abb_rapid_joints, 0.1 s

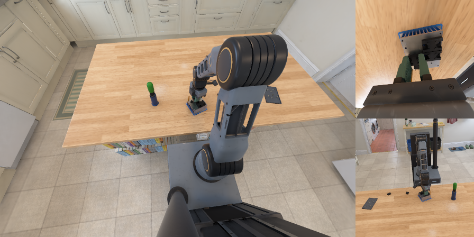R joints 0 19 121 -1 40 -111, 443 -4 70, 0 -1 -100, -93 -36 0, 20. Torso joints 405. Base. Camera 4 159 654, 47 -5 -88, -11 -99 0
MoveAbsJ [0.2,19.4,120.6,-1.2,39.9,-110.5], vmax, fine, tool0;
g_MoveTo 20.1;
Set_torso [405.0];
Set_base [0.0,0.0,0.0];

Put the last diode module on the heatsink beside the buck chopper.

MoveAbsJ [0.2,20.0,120.8,-1.2,39.0,-110.5], vmax, fine, tool0;
g_MoveTo 0.0;
